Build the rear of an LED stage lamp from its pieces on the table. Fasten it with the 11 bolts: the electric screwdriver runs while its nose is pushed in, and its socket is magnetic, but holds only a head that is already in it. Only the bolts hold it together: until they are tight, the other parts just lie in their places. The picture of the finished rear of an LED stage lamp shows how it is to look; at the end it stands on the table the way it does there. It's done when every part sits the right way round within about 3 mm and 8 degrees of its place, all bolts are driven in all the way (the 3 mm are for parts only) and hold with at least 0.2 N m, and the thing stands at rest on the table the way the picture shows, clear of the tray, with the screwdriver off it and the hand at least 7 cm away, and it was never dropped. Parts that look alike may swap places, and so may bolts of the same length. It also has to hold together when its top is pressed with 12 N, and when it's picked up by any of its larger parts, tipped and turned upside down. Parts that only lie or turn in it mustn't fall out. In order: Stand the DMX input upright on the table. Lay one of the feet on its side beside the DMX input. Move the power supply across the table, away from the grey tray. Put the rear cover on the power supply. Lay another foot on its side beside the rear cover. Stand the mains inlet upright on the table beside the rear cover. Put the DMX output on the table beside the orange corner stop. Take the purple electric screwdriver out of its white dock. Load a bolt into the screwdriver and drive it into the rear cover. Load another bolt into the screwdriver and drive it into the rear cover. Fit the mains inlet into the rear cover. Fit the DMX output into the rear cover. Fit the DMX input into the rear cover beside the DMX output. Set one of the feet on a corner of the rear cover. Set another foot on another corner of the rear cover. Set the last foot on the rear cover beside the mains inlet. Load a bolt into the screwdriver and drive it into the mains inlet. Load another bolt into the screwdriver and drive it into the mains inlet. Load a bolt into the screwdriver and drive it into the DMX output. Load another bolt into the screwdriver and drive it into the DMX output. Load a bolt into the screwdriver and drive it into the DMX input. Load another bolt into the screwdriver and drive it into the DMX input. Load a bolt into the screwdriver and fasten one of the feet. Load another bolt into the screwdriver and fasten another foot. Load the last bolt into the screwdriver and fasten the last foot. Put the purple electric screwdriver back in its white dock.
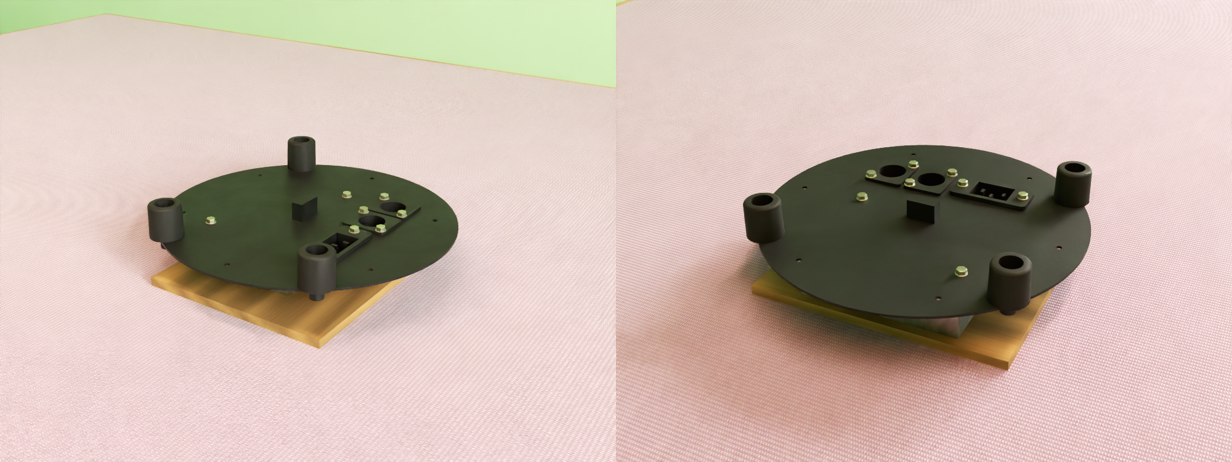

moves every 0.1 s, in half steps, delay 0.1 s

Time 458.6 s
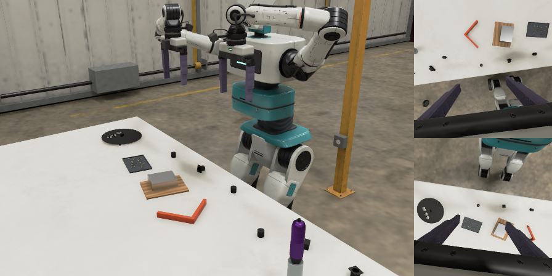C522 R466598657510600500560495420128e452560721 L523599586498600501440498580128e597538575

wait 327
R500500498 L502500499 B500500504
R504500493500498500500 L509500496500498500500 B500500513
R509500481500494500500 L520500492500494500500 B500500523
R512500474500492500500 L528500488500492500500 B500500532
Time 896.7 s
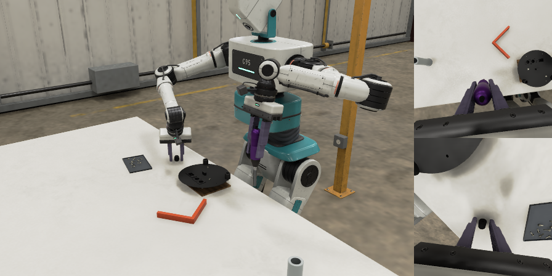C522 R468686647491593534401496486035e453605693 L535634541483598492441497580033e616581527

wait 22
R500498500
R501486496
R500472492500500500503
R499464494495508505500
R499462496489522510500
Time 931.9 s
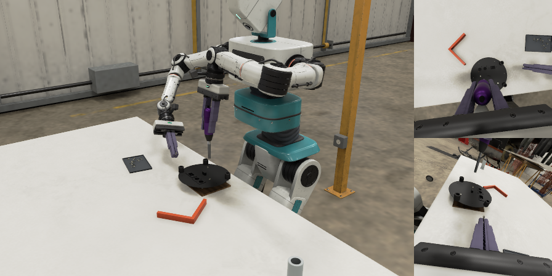C522 R473670632521529407406479472002e471608752 L494634601484598491440497580033e541571541

R550482489466510461500 L449496576
R537484492474506471500 L449498576
R521490497487502485500 L445498575
L446498573
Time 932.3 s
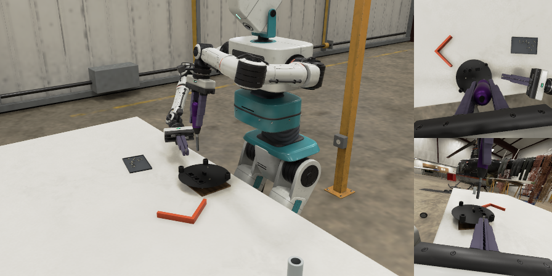C522 R480667631520506402402495480002e477617753 L483633618484598491440498580033e527570556

R502500499 L454504563
L468510548
L484514525
L496514507
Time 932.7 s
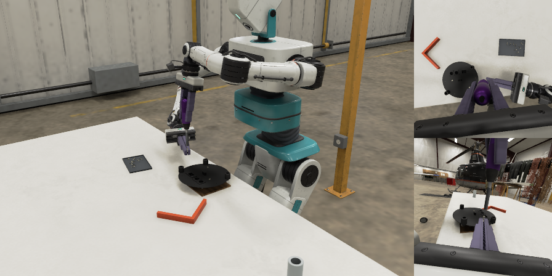C522 R481667631520506402402495480002e477617752 L476635628484598491441497580033e520571567

L502508500
hold
L500498500
hold
hold
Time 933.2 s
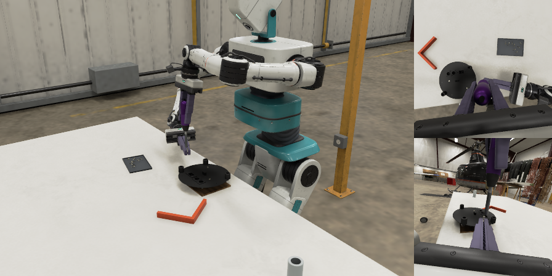C522 R481667631520506402402495480002e477617752 L475637629483598492441497580033e520572567

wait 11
L503504503
L507508504
L505508503
L502506500
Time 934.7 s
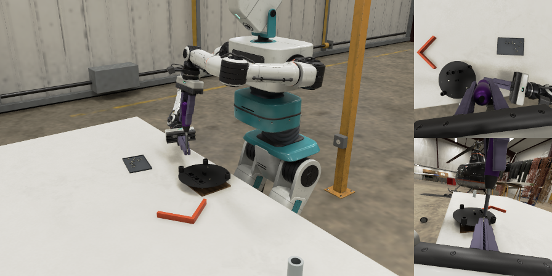C522 R481667631520506402402495480002e477617752 L476639629483598492441497580033e520572567

hold
R500498500498500500500
hold
hold
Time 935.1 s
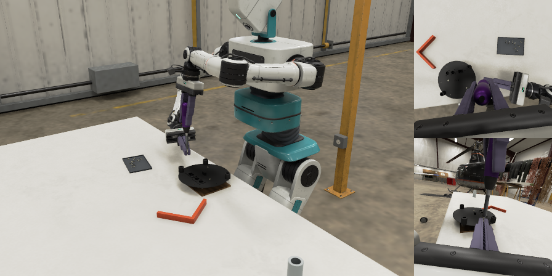C522 R481667631520506402402495480002e477618752 L476639629483598492441497580033e520572567

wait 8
L502500500
L504500499
L504500499
hold
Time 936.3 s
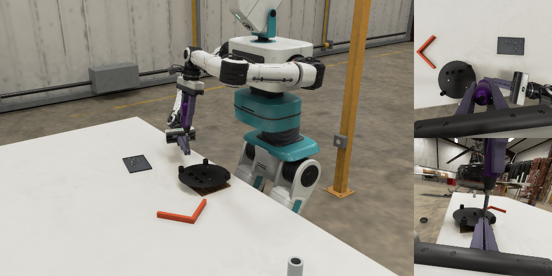C522 R481667631520506402402495479002e477618752 L477639629483598492441496580033e521572566

hold
L502498500
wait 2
L502500500
hold
L502506500
L500510498
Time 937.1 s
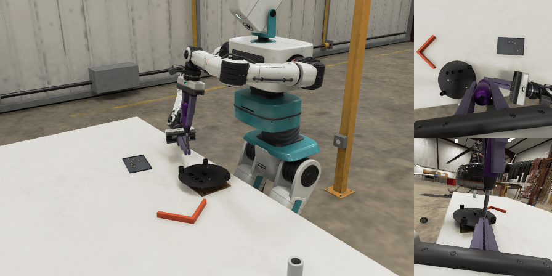C522 R481667631520506402402495479002e477618752 L477639629482598492441496580033e520573566

L500512498
L500514498
L500514500
L500512500
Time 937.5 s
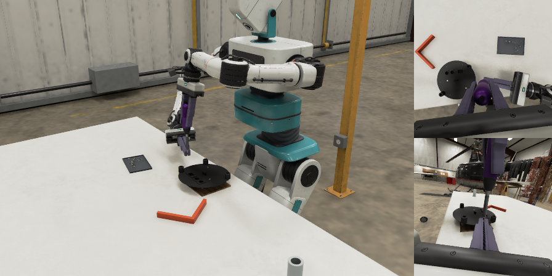C522 R481668631520507402402495480002e477617752 L477641629483598492441496580033e520574566

hold
hold
hold
hold
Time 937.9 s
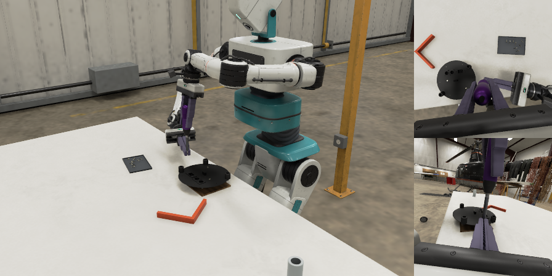C522 R480668631520507402402495480002e477617752 L477642629483598491440497580033e520574567

hold
hold
L501500502
L501496502
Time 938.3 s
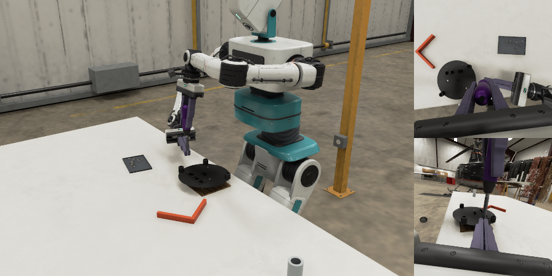C522 R480667631520507402402495480000e477617752 L477641629483598491440497580033e520573567

L500496500
L500496502
L500498502
hold
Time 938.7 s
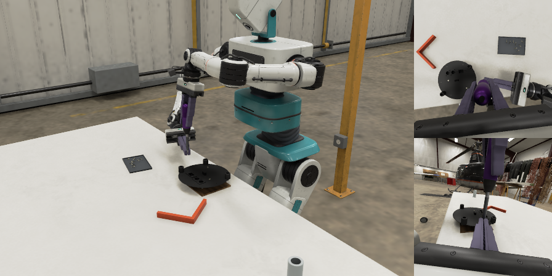C522 R481667631520506402402495479002e477617752 L477640629483598491441497580033e520573567

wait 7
R500500500500500500514
R500500500500500500510
R500500502
hold
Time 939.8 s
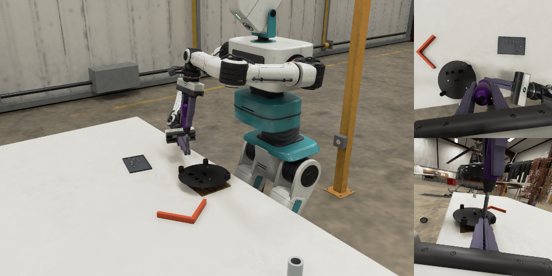C522 R480667631520506402402495480012e477617752 L477640629484598492441497581033e520573567

hold
hold
R500502502
R499504506
R498504510
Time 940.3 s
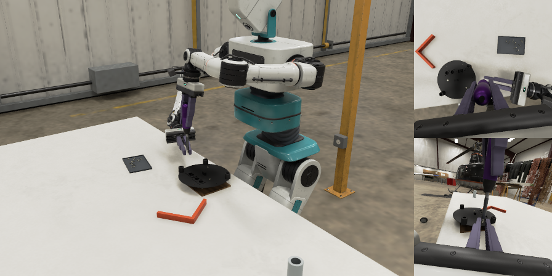C522 R480667632520506402402495480012e477617753 L477640629483598492441497580033e520573567

R496506516
R496506518
R497504512
hold
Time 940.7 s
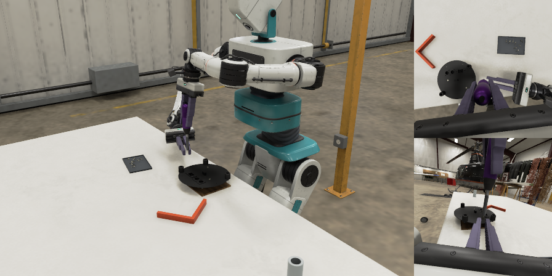C522 R480668635520506402402495480012e478617754 L477640629483598492441497580033e520573567

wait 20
R500500500500500500497
R496500507503500497500 L503500488
R488502518506502493505e493478504 L505500470
R477504517520506478500 L510502447
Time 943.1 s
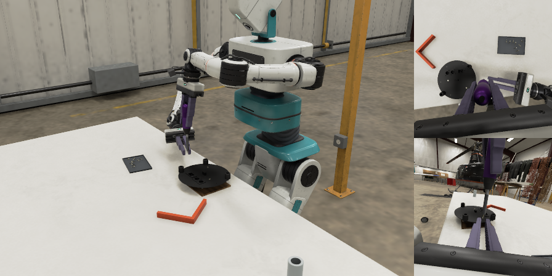C522 R478668637520507402402499480007e477614754 L477641626483598492441497580033e522573564

R467508511539512458500 L517506430
R461510507547516449500 L518506422
R459508507549520450500 L518504422
R461508507546524451500 L517504428
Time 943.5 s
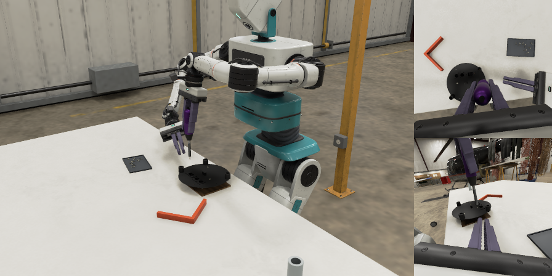C522 R469669637516533407407537497007e472604754 L481642610483598492441496580033e531574550

R461508507544528455500 L516506434
R461508507543530457500 L512508439
R461508507543532459500 L509512455
R461506507542534461500 L505518472498500500500
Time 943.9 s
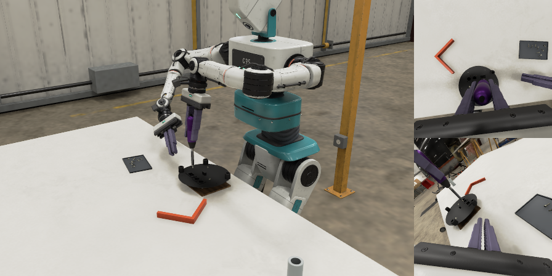C522 R460670637511557419427560532007e466594750 L484645597483598492441496580033e539576542

R459506509542540461500e465442459 L501518486
R457508508544546461500 L501514496
R455508510546550464500 L502510499
R454508514547554468500e470436437
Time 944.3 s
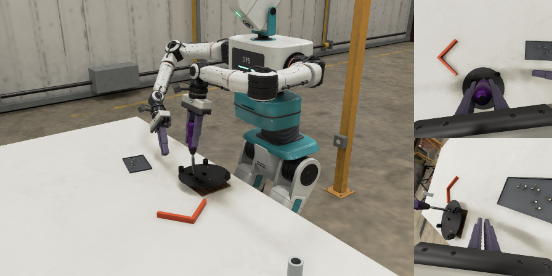C522 R450672638508576436457561567007e458581739 L484648595483598491441497580033e540577541

R452504513546558472500e477452441 Le500500500
R454504514545560474500e481472448
R455502510544562478500e481486448 L500496502
R455506510543566482500e483502449
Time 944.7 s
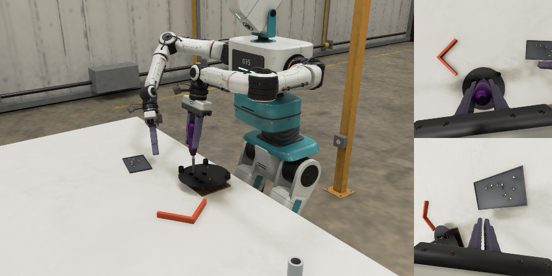C522 R438674640504593463504537593007e453574728 L484648595483598491441497580033e540577541

R455504510540568487500e485510451
R456502512539568493500e486520454
R458502513538568497500e488512446
R464506514537570501500
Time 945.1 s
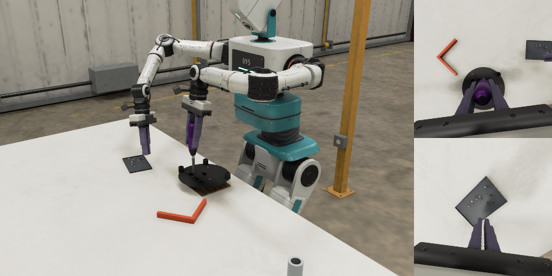C522 R425676644501600496559503581007e450577716 L484648595483598491441497580033e540578541

R469510509528554503500
R476518505514528503500
R487526503
R495524503502502500500
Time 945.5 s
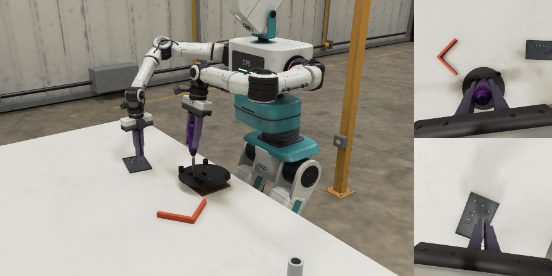C522 R420680646500600509578494562007e449578707 L484648595483598491441497580033e540578541

R500516500
hold
hold
hold
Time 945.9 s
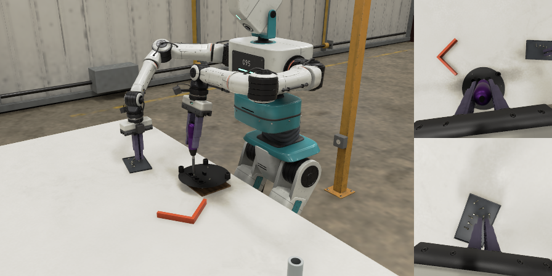C522 R420682646500599510578494562007e449579706 L484648595483598491441497580033e540578541

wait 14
L500500500
L500504500
L502506500
L502506500
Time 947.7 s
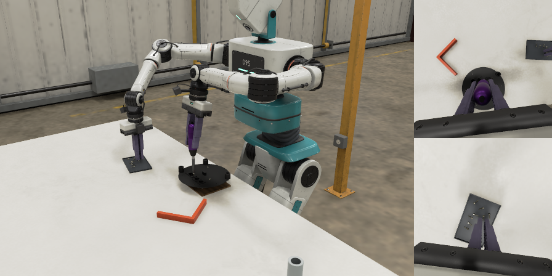C522 R420682646500600510578494562007e449579706 L484649595483598491441497580033e540579541

L500504498
hold
hold
hold
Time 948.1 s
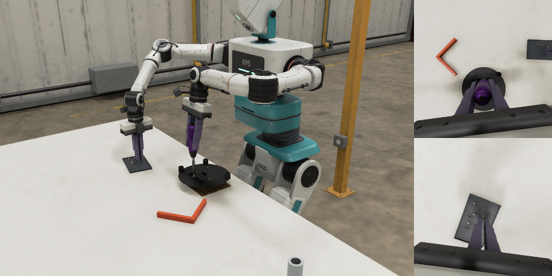C522 R420682646500600510578494562007e449579706 L484650594483598491441497580033e540579540

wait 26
L501500502
L501504502
L500504500
L500504500
hold
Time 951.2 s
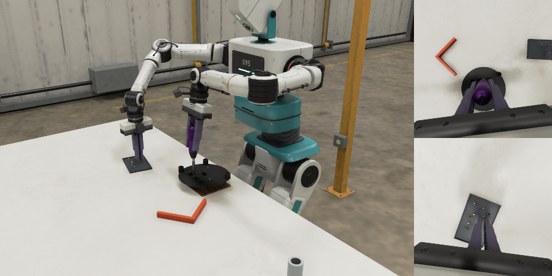C522 R420682646500600510578494562007e449579706 L484651595483598491441497580033e540580541

L502504500
hold
hold
hold
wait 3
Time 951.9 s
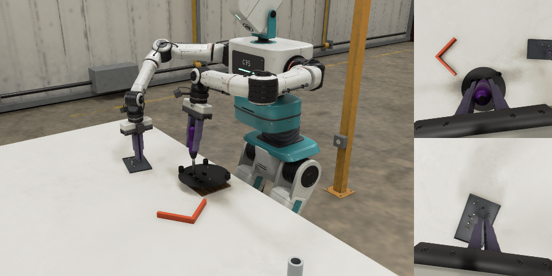C522 R420682646500600510578494562007e449579706 L484651595483598491441497580033e540580541

hold
L500500500
L500496500
L498496500
hold
L500500500
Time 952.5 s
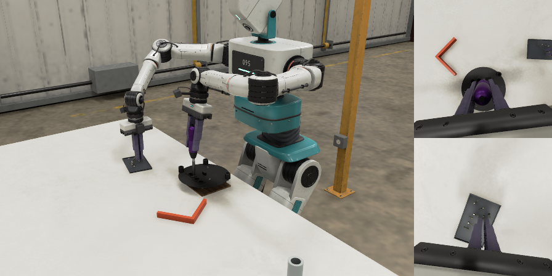C522 R420682646500600510578494562007e449579706 L484651595483598491441497580033e540579541

L500502500
L500502500
L500504500
hold
hold
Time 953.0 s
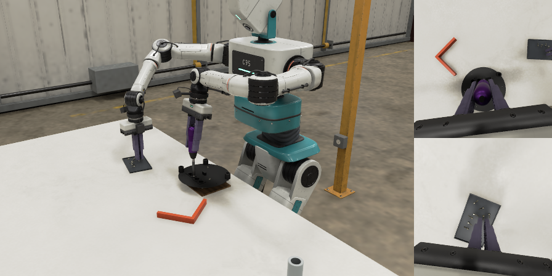C522 R420682646500600510578494562007e449579706 L484651595483598491441497580033e540580541

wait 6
L500506500
R500502500500494500500 L500508500
R502508500498476501500 L500508500
R502512500498464501500 L500508500
